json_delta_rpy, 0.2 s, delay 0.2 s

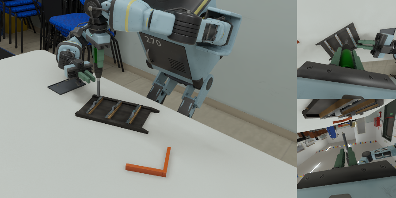R 490 -71 886, 20 98 -2, -98 20 0, 12. L 506 -8 987, -1 1 -100, -33 -94 0, 31. Base. Camera 1242 784 1461, -70 -51 -50, -63 77 8

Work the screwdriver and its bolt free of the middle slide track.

{"right": {"position": {"x": 19.7, "y": 8.0, "z": -6.2}, "rotation": {"roll": 0.7, "pitch": -0.1, "yaw": 3.8}}, "left": {"position": {"x": 16.3, "y": -1.0, "z": 11.4}, "grip": 0.00}}
